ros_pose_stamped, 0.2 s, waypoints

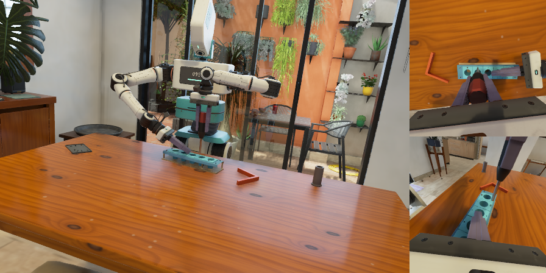R 372 80 66, -14 86 -49, 99 17 1, 0. L 404 156 198, -1 1 -100, 2 -100 -1, 34. Base. Camera 1725 634 500, -92 -32 -23, -35 93 10
right_pose: {position: {x: 0.3716, y: 0.0798, z: 0.0658}, orientation: {x: -0.554, y: -0.663, z: -0.328, w: 0.383}}
right_gripper: {position: 0.0000}
left_pose: {position: {x: 0.4038, y: 0.1556, z: 0.1981}, orientation: {x: -1.000, y: -0.012, z: 0.007, w: 0.003}}
left_gripper: {position: 0.0342}
base: {forward: 0.0000, left: 0.0000, turn_left: 0.000}

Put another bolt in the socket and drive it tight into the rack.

right_pose: {position: {x: 0.3712, y: 0.0792, z: 0.0609}, orientation: {x: -0.556, y: -0.664, z: -0.325, w: 0.380}}
right_gripper: {position: 0.0033}
left_pose: {position: {x: 0.4018, y: 0.1554, z: 0.2041}, orientation: {x: -1.000, y: -0.012, z: 0.007, w: 0.002}}
left_gripper: {position: 0.0000}
